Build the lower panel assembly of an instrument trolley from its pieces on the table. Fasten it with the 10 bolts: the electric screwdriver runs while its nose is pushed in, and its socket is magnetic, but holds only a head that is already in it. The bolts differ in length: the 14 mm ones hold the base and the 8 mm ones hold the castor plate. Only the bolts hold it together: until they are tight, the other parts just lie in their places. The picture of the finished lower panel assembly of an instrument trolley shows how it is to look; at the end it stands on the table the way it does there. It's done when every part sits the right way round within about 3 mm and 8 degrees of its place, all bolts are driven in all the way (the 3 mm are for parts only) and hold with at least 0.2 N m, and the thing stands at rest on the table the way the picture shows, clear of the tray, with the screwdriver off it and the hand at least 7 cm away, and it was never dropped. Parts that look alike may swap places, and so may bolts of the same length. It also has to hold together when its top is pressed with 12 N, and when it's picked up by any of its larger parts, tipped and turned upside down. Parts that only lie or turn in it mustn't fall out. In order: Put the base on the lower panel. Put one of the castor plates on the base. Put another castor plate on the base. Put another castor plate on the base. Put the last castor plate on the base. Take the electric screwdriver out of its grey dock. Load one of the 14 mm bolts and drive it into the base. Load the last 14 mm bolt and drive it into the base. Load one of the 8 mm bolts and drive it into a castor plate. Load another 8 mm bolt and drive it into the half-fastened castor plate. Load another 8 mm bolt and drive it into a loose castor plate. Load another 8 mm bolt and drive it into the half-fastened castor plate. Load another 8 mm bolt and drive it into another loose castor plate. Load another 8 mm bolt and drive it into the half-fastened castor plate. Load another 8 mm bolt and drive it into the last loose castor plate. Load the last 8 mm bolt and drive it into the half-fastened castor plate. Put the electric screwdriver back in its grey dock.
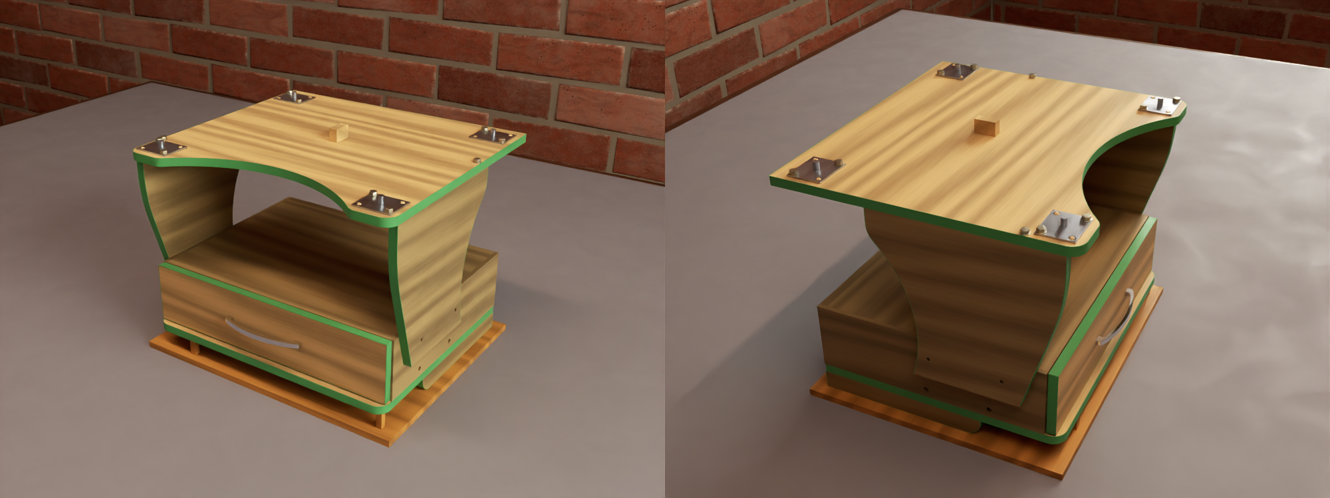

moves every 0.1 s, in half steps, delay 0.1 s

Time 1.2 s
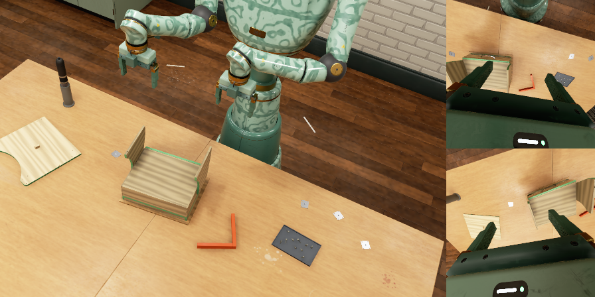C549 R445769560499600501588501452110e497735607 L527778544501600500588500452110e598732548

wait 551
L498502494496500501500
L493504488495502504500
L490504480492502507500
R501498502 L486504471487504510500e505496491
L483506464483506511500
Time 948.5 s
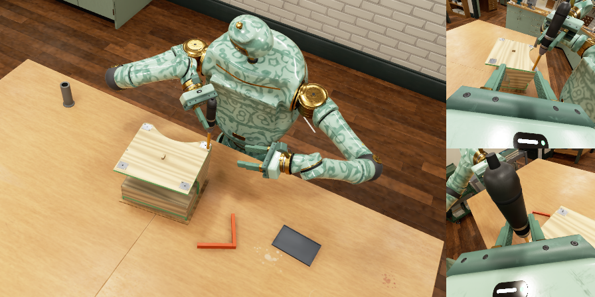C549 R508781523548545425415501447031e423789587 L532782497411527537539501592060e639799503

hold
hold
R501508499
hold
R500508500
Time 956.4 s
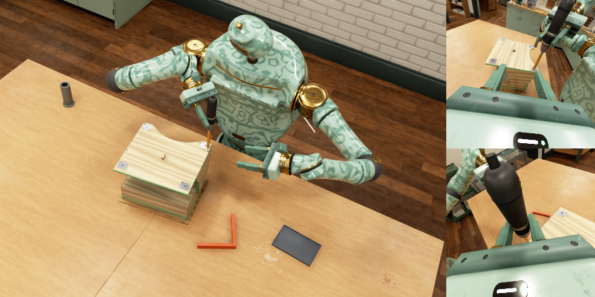C549 R508777524548546425415501447031e424789585 L532782496411527537539500592060e639798503

R429484546500510500500
R414488557501510501500
R405486563501512501500
R405484563501512501500
R407482561501512501500
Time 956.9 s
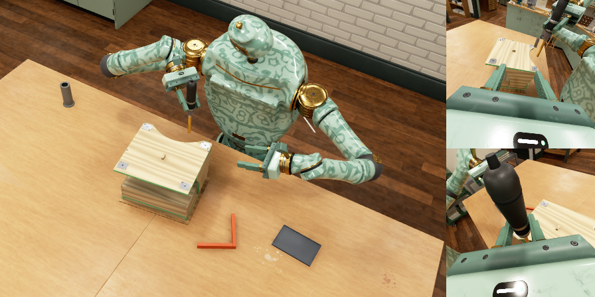C549 R489773536541547421411501454031e415789606 L532782496411527537539501592060e639798503

R408482557501512501500
R412482553500512500500
R419486548501512499500
R424494545503510500500
R431498543501510501500
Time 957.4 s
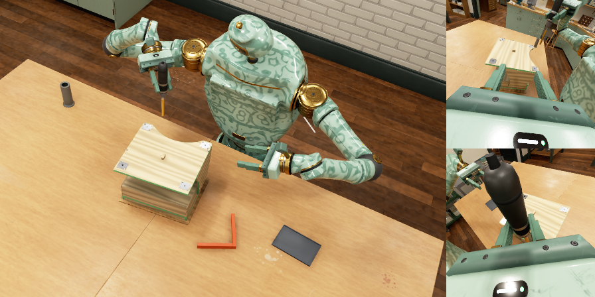C549 R465769551532547418407501464031e414790637 L532782496411527537539501592060e639798503

R433502544501508501500e571420663
R426502552501510501500
R417504557497514500500
R414512557497514500500
R415524555500512500500
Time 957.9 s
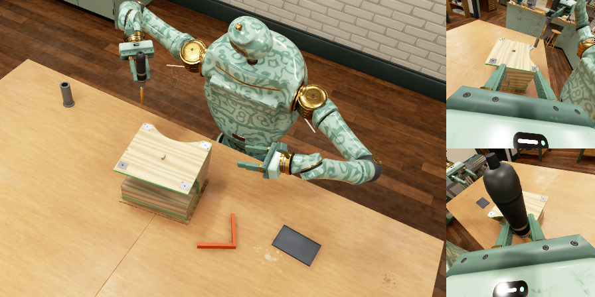C549 R446770563524548416404501473031e431775674 L532782496411527537539501592060e639799503

R414528557503512500500
R414526560503512500500
R414526562501514501500
R412524561501514501500
R411522560501512501500
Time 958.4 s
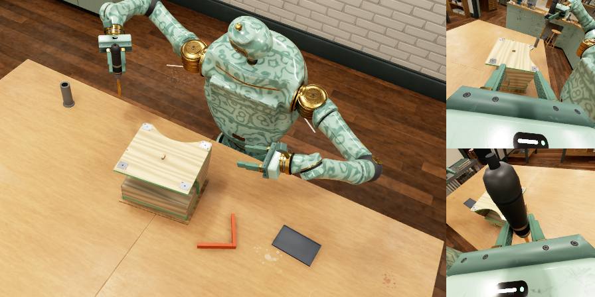C549 R423776578514548413401501484031e444776687 L532782496411527537539501592060e638799503

R411524560501512499500
R410530561501512499500
R410532561500512500500
R412530561501512501500
R414526560501512501500
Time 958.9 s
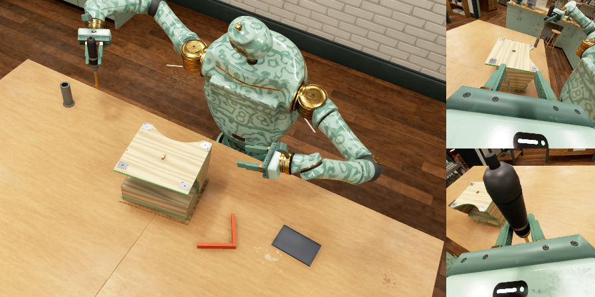C549 R399783595505547412400501495031e448778690 L532782496411527537539501592060e638799503

R411522557501512499500
R408522557501514499500
R412524555500514500500
R418524552500512500500
R423526549500510500500
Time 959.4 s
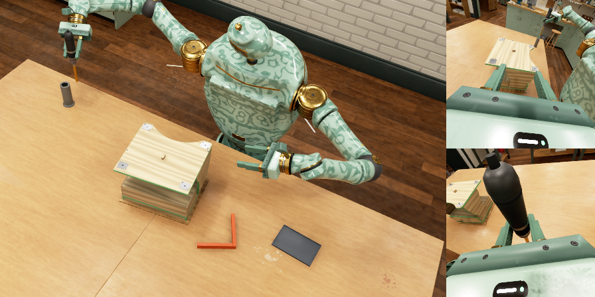C549 R375790611494547412400500507031e444779687 L531782496411527537539501592060e638799503

R435526539500508500500
R460524520500506500500
R482524508
R496524502
R500530500
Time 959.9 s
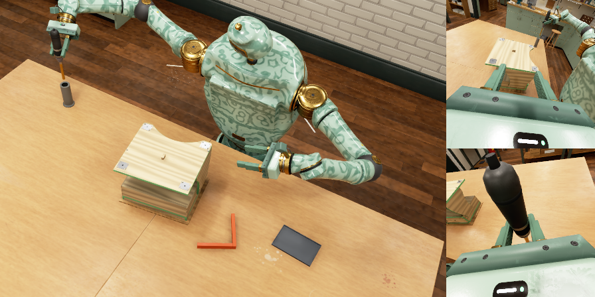C549 R361796620488546412401500513031e438780682 L531782496411527537539501592060e638799503

R500538500
R500544500
R501550501
R501556501e502522504
R502558504
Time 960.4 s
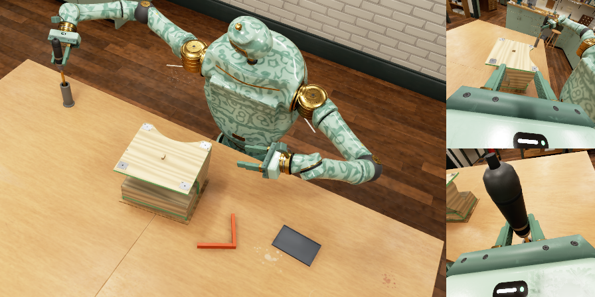C549 R361808620488546412401500513031e438783683 L531782496411527537539501592060e638799503

R502556504
R503554503
R501542499
R503526497
R503512500
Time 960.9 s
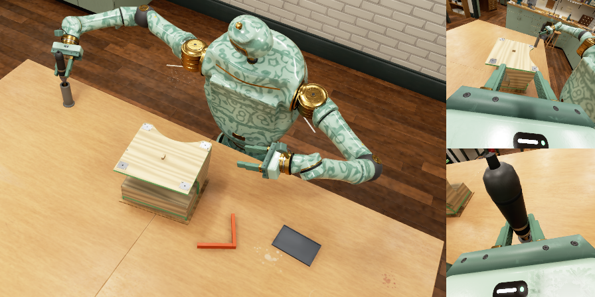C549 R361822620489546412401501513031e438788683 L531782496411527537539500592060e639799503

hold
hold
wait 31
R500498500
R500500497
R500502497
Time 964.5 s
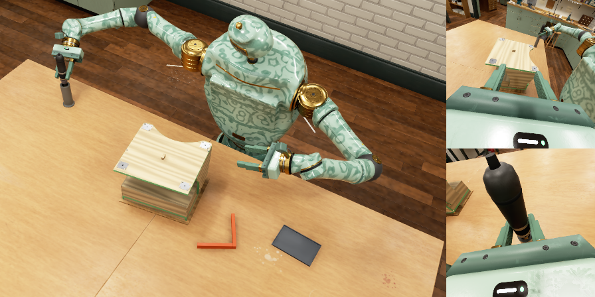C549 R361824620489546412401501513031e438788683 L531782496411527537539501592060e639799503

R500502497
R499504499499502499500
R500508500
R500510500500500500500
R500508500
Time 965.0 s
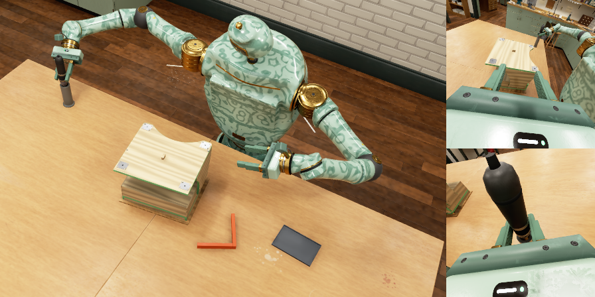C549 R361826619488546412401501514031e437789682 L531782496411527537539501592060e639799503

R501506501
R501506501
R500506500
R500506500
R499506499
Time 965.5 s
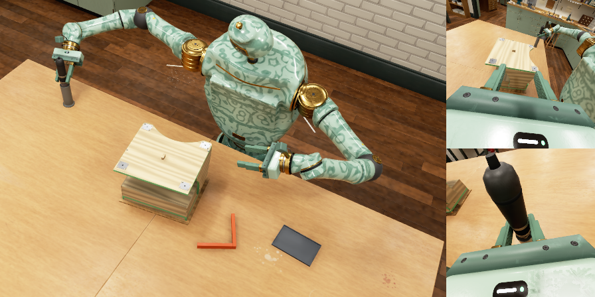C549 R361828619489546412401501514031e437789682 L532782497411527537539501592060e639799503

R500498500
hold
hold
hold
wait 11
R500500497499500501529
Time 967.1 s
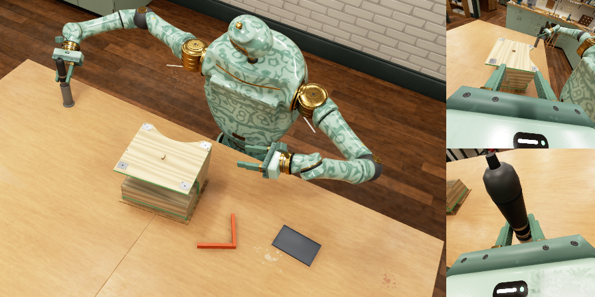C549 R361828619489546412401501514031e437789682 L532782496411527537539501592060e639799503

hold
hold
hold
R500498503
R500496506
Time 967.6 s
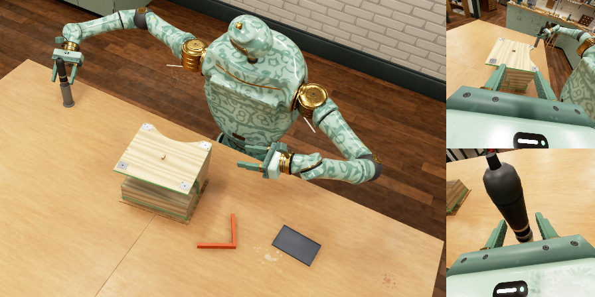C549 R361828619488546412401501513060e437789682 L532782496411527537539501592060e639799503

R502494513
R506486527
R506478541
R507474552
R507474558
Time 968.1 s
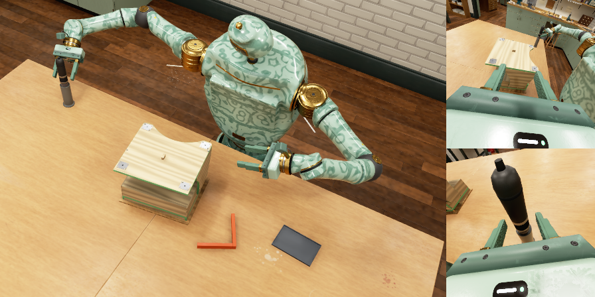C549 R362826624488546412401501514060e439788684 L532782496411527537539501592060e639799503

R509474556
R507476546
R504484531
R502492515
hold
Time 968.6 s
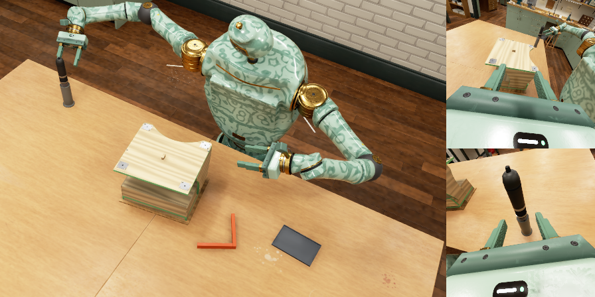C549 R363820636488546412401501514060e442786686 L532782496411527537539501592060e639799503

hold
hold
hold
hold
hold
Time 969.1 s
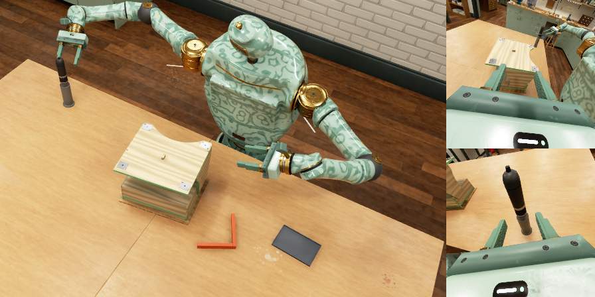C549 R363819637488546412401501514060e442786686 L532782496411527537539501592060e639799503

hold
hold
hold
hold
hold
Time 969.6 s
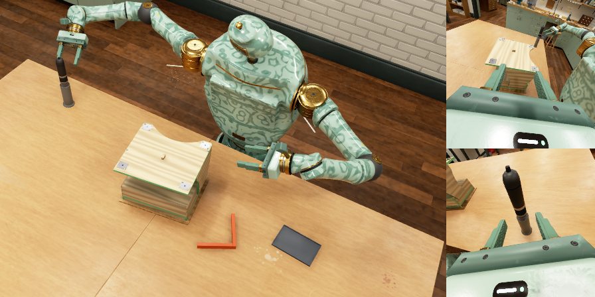C549 R363820637488546412401501514060e442786686 L532782496411527537539501592060e639799503

done
